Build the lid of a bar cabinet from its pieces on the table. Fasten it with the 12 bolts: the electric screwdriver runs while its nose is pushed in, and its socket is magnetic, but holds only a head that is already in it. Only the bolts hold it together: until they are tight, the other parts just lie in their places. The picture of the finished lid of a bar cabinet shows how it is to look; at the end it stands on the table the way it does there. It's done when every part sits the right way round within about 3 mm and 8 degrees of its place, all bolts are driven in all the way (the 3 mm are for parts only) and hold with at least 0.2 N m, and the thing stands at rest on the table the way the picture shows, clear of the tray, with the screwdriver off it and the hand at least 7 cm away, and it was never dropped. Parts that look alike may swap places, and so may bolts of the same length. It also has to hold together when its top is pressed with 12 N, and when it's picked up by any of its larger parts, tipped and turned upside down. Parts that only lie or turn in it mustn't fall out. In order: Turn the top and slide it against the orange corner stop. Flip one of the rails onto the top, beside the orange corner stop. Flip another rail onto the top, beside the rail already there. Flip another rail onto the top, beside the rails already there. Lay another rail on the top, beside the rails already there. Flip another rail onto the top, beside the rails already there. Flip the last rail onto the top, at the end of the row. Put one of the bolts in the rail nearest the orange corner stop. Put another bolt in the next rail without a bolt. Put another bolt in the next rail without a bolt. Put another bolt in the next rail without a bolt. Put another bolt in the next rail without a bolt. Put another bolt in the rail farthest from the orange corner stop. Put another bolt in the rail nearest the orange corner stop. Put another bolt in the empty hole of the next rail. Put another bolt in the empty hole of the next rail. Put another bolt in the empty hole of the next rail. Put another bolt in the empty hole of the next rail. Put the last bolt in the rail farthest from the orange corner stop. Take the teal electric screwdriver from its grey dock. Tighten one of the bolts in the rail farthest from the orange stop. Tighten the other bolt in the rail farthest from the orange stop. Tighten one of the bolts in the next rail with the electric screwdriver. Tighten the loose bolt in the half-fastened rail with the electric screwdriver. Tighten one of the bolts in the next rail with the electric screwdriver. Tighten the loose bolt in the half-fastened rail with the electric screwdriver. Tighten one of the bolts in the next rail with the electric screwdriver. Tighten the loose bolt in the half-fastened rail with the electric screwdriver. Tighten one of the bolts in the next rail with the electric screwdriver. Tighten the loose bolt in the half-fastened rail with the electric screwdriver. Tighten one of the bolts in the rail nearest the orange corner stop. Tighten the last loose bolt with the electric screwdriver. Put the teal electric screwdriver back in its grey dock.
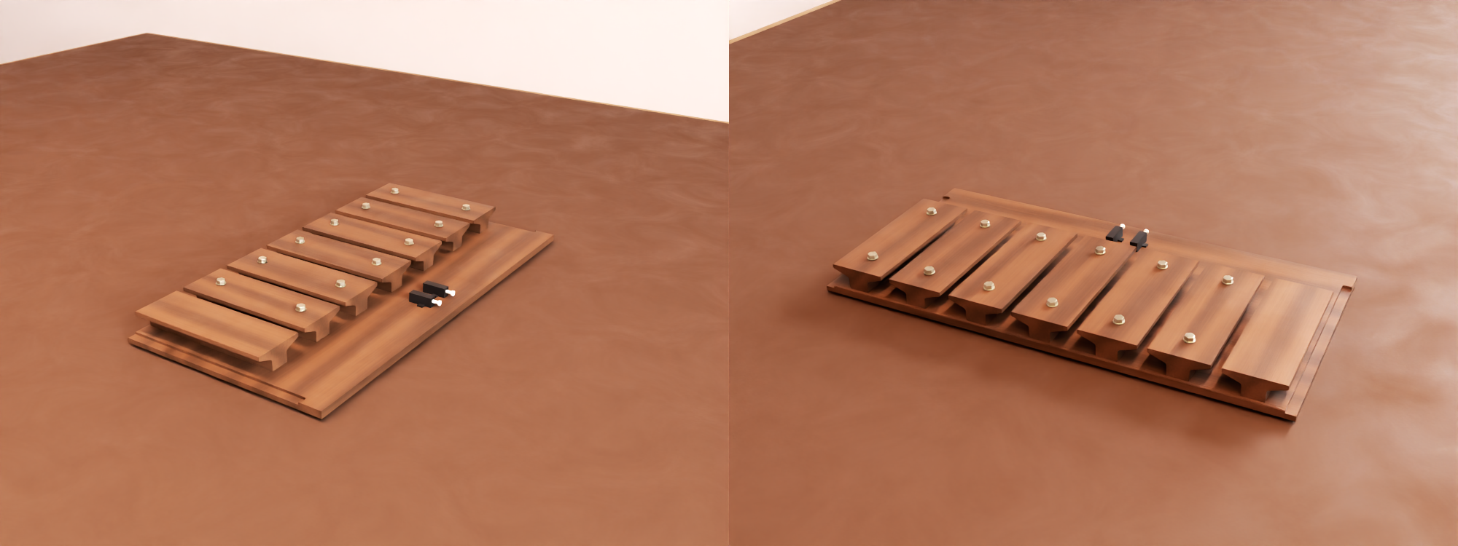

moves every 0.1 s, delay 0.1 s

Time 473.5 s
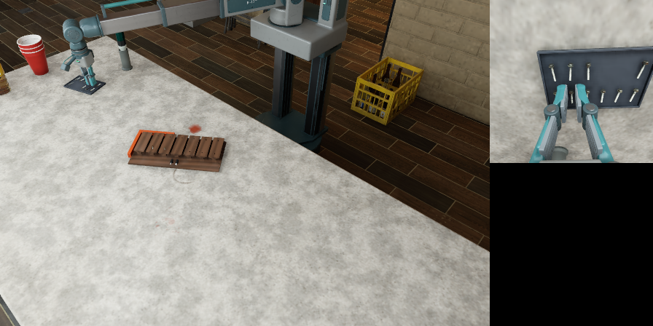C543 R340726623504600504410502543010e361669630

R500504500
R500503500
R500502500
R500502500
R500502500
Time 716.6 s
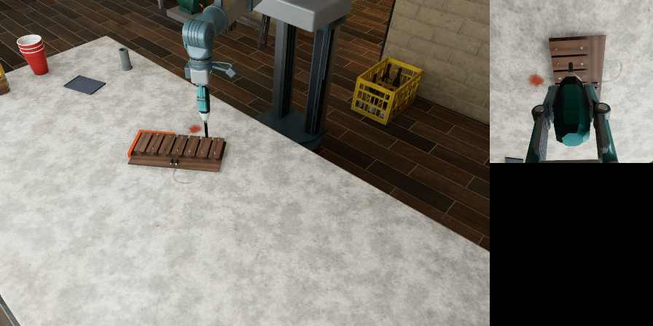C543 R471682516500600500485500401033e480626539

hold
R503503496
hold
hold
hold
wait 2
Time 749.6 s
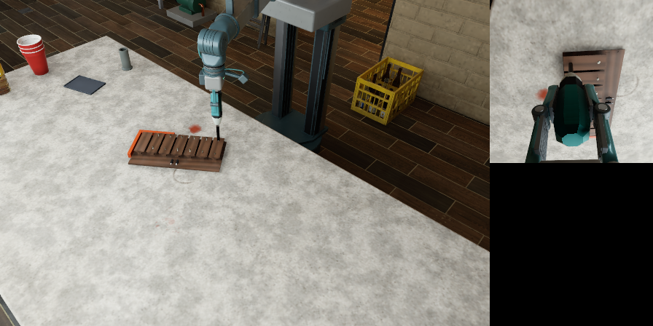C543 R478692527501600499486499401033e487635550

R500506500
hold
R500506500
R500507500
hold
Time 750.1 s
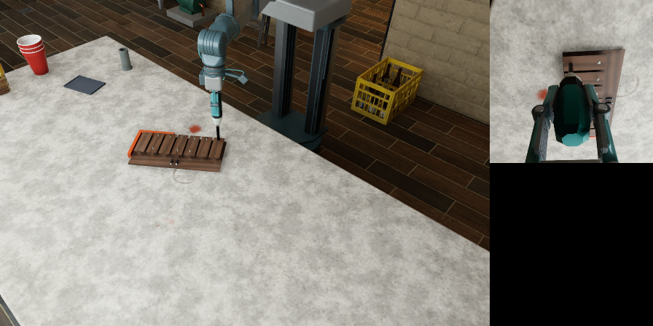C543 R478693527501600499486499401033e487636550

R500508500
hold
hold
R500508500
hold
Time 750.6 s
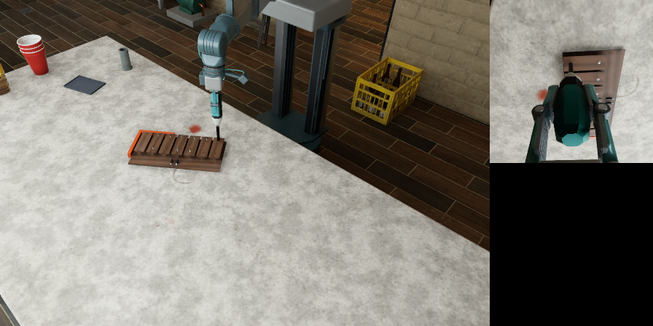C543 R478693527501600499486499401033e487636550

R499509499
hold
R499509499
R500510500
R500510500
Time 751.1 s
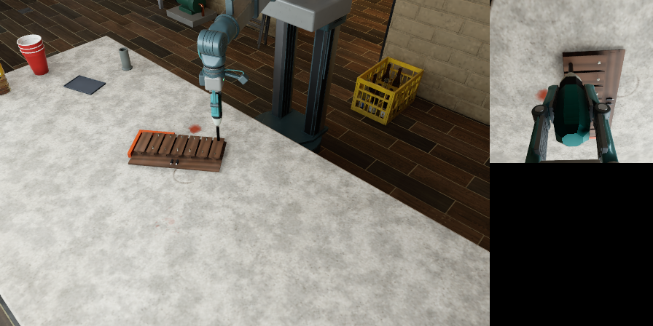C543 R478693527501600499486499401033e487636550

hold
hold
hold
hold
hold
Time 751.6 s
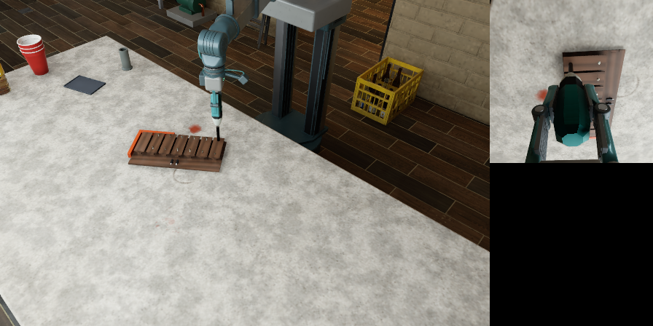C543 R478693527501600499486499401033e487636550

hold
hold
hold
hold
hold
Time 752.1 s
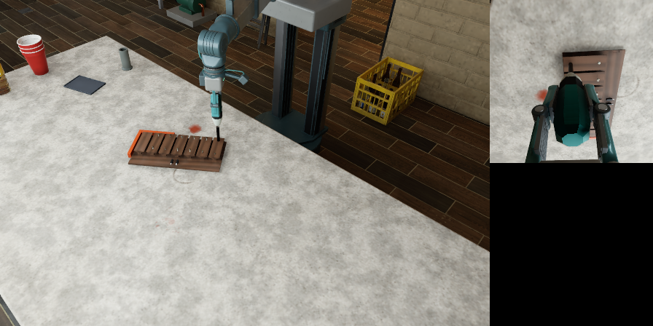C543 R478693527501600499486499401033e487636550

hold
hold
hold
hold
hold
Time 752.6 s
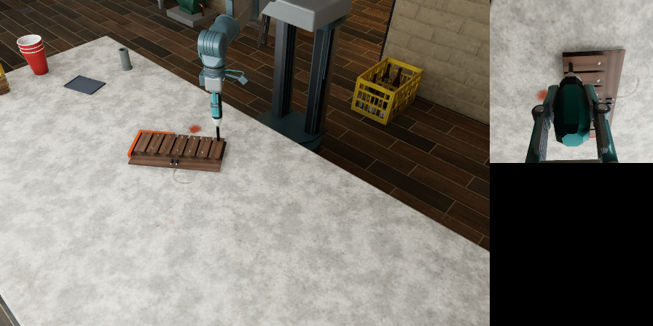C543 R478693527501600499486499401033e487636550

hold
hold
hold
hold
hold
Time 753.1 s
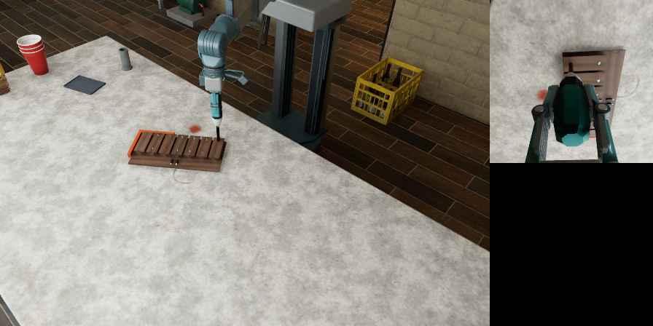C543 R478693527501600499486499401033e487636550

hold
hold
hold
hold
R500506499
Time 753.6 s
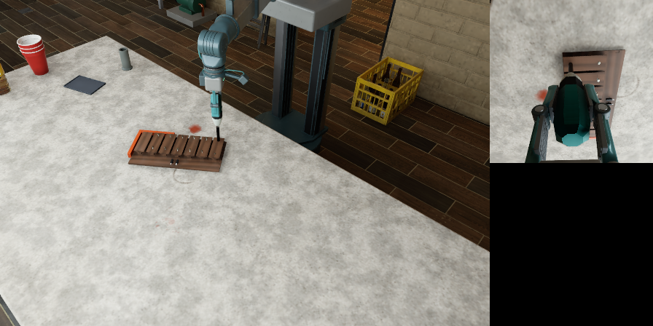C543 R478693527501600499486499401033e487636550

R500499499
R496496499501500497500
R489495499501500491500
R480499499501500485500
R474501499501500481500
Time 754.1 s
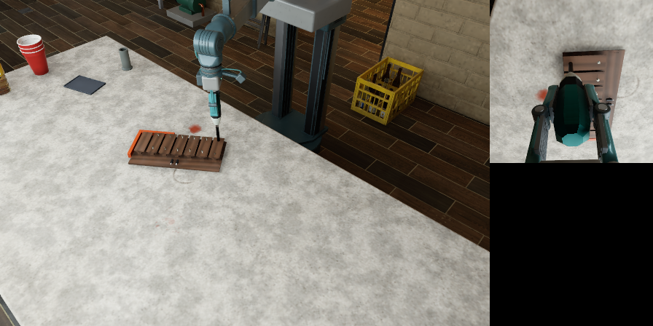C543 R476692526506600500486501401033e485635549

R472502499501500480500
R473503499500500480500
R474505498500500480500
R474508498500500480500
R478507499500500483500
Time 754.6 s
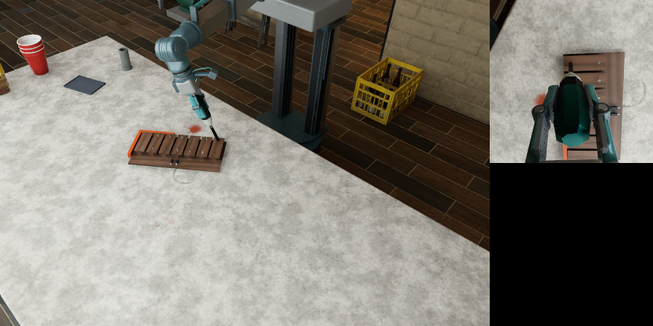C543 R465694526536593501487506401033e460639547

R487505500501500488500
R494500500
R499496501
R500495500
hold
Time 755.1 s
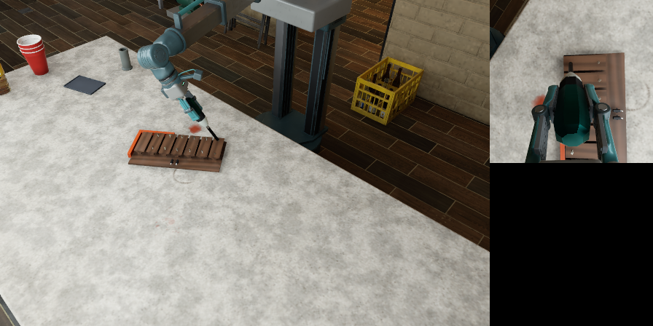C543 R461695526548587501488508401033e447644545

R500498500
hold
hold
hold
hold
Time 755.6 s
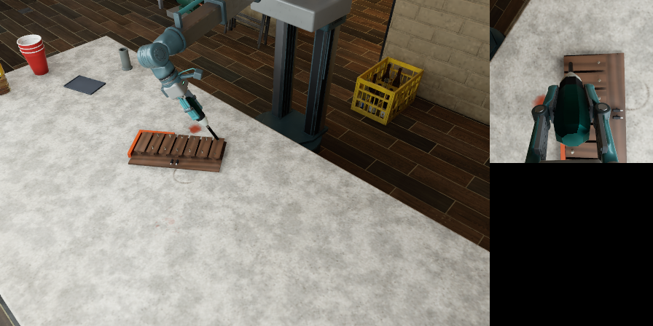C543 R461694526548588501488508401033e447643545

hold
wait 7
R500498500
R501492501499500503500
R503485501499500507500
R506480503499500513500
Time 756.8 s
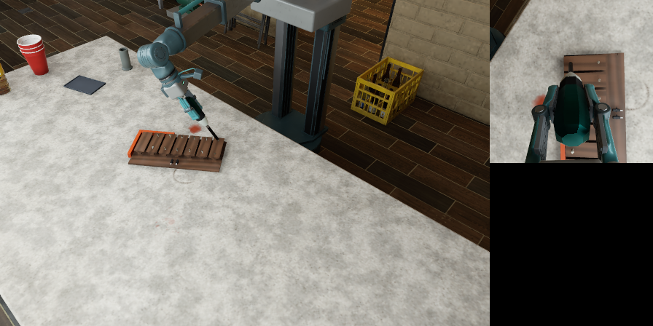C543 R461694526548588501488508401033e448643546

R508479504500500518500
R510481504499500521500
R510484504499500522500
R511488504499500522500
R510491504499500521500
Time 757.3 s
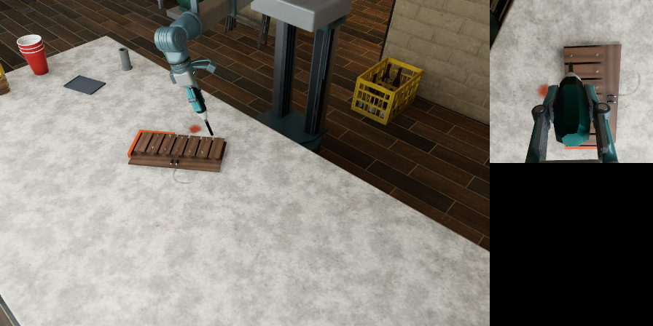C543 R464687527525597500486504401033e462632548

R509497503500500517500
R506501502500500512500
R503503501500500507500
hold
hold
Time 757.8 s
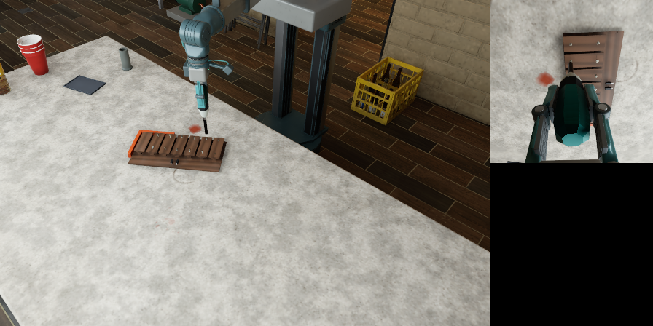C543 R467686528502600500486500401033e477630550

hold
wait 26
R501500500
R502502500
R502504500
R501505500
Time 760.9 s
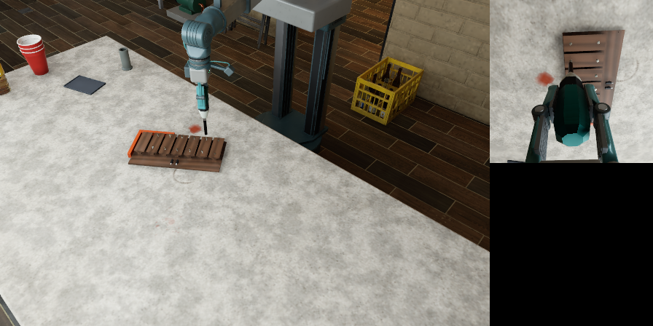C543 R468687528501600500486500401033e478631551

R500505500
R500505500
R500504500
hold
R500501500
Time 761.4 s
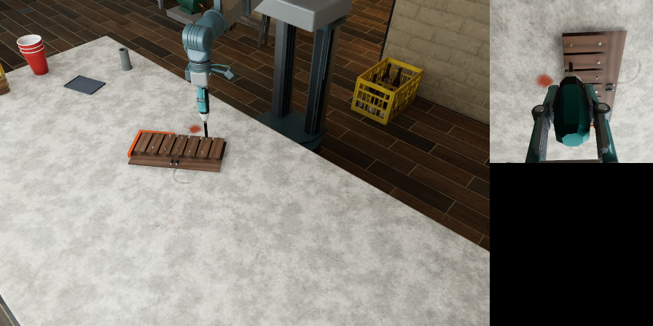C543 R468689528501600500486500401033e478632551

R500501500
hold
R500501500
hold
R500501500
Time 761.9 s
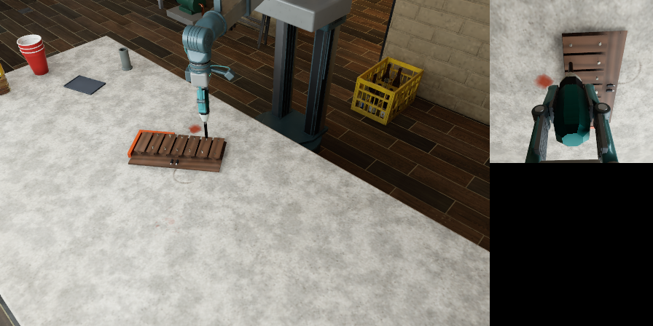C543 R468690528501600500486500401033e478633551

R500499500
hold
hold
hold
hold
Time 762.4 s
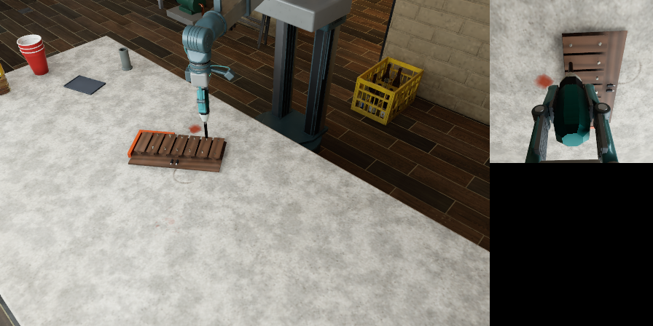C543 R468690528501600500486500401033e478633550

hold
hold
hold
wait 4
R500500499
R500501499501500500500
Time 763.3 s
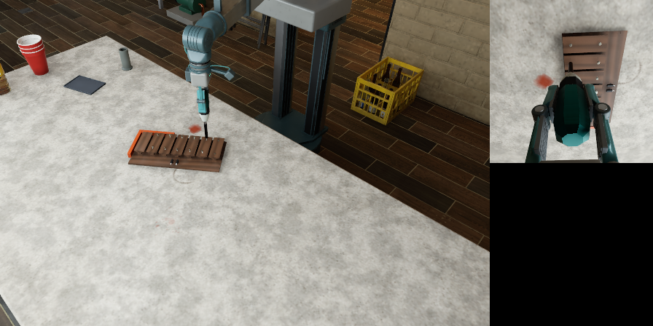C543 R468690528501600500486500401033e478633551

R499501498
R499502498
R499503498
R499505499
hold
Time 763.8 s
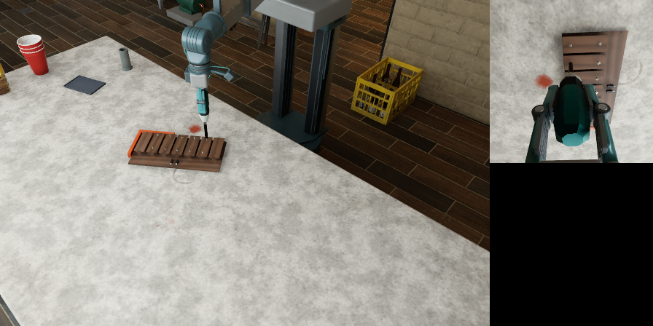C543 R468690527501600501486501401033e478633549

R500505500
R500505500
R500506500
hold
hold
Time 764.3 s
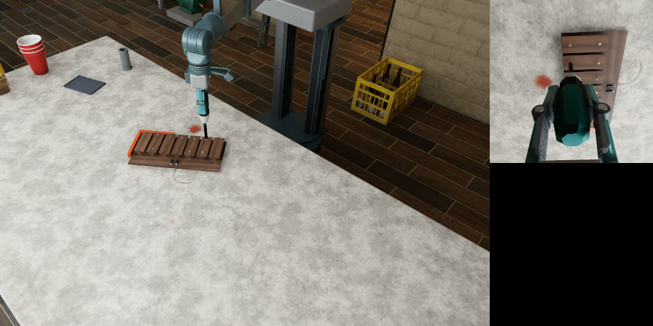C543 R467691527501600500486501401033e478634549

hold
hold
hold
hold
hold
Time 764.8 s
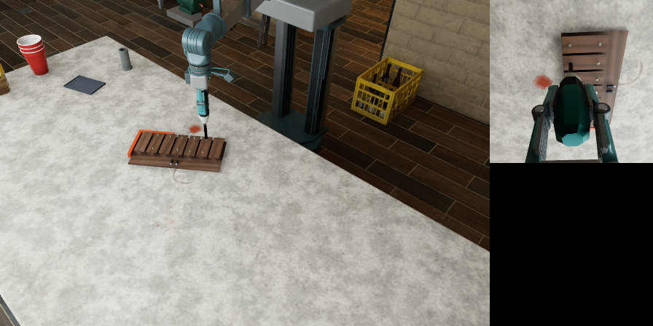C543 R467691527501600501486501401033e478634549

hold
hold
hold
hold
hold
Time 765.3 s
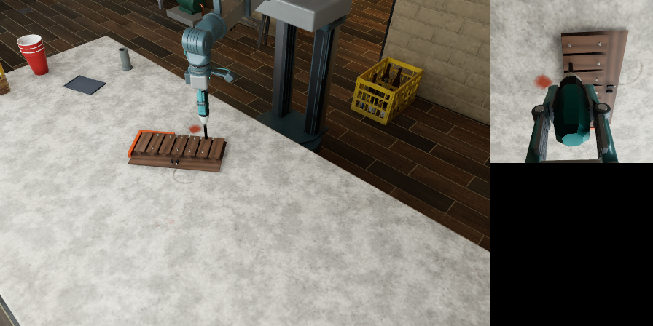C543 R467691527501600501486501401033e478635549

hold
hold
R500503500
hold
R500504500
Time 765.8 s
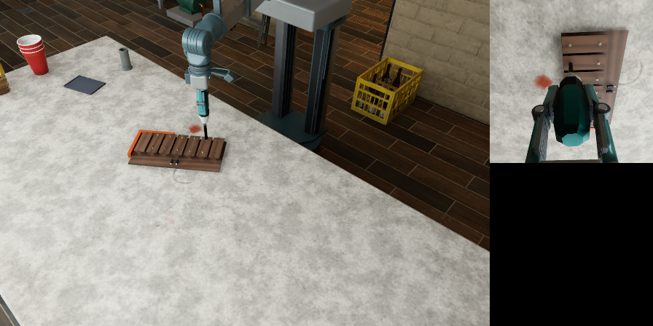C543 R467691527501600501486501401033e478635549

hold
R500505500
hold
R500505500
R500505500
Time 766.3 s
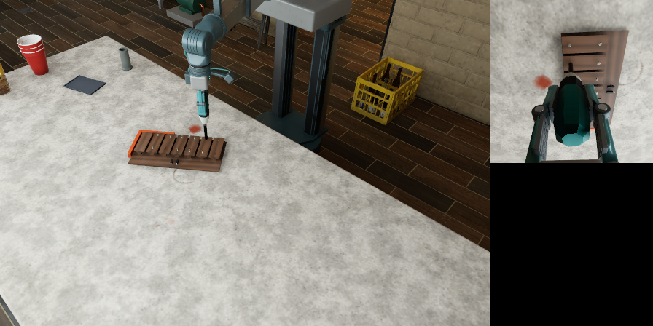C543 R467692527501600501486501401033e478635549

hold
R500505500
R500506500
hold
R500506500
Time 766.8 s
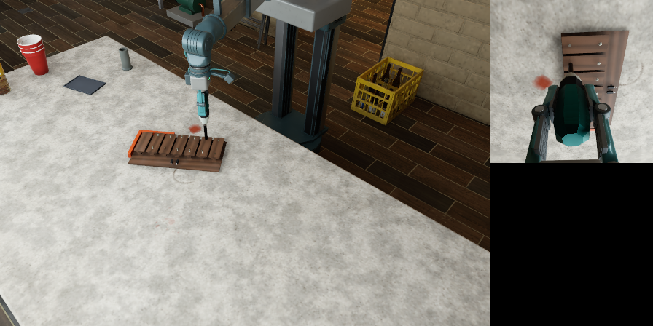C543 R467692527501600501486501401033e478635549

hold
R500506500
R500507500
hold
R500508500
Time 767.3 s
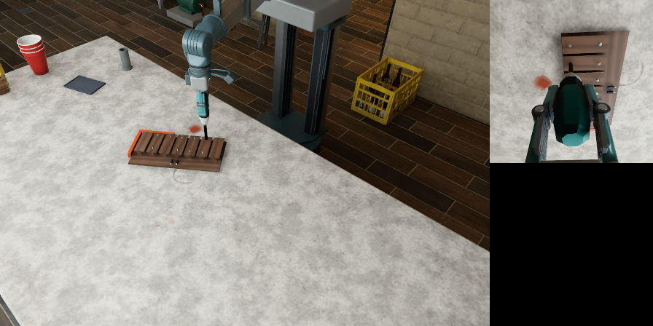C543 R468693527501600500486501401033e478636549

hold
R500508500
R500509500
hold
R500510500
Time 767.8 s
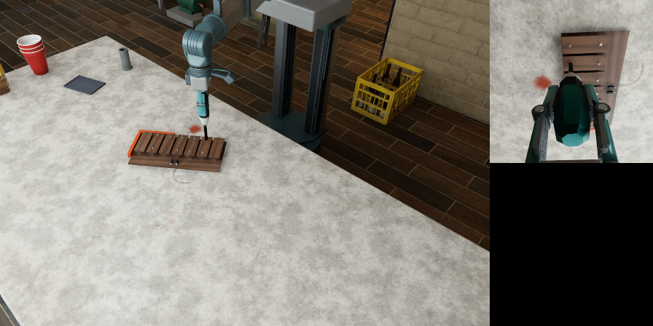C543 R468693528501600500486500401033e478636549

hold
hold
R500510500
hold
hold
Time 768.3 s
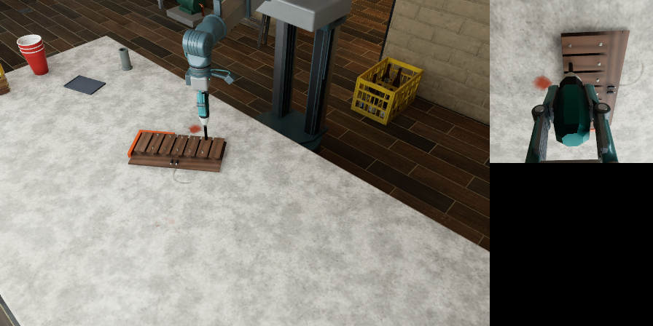C543 R468693528501600500486500401033e478636549

hold
hold
hold
hold
hold
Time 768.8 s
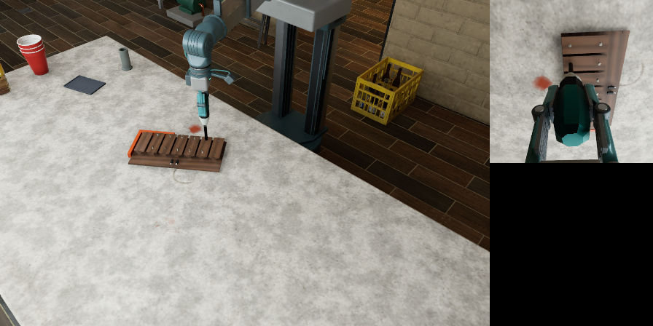C543 R468693528501600500486500401033e478636550

hold
hold
hold
hold
hold
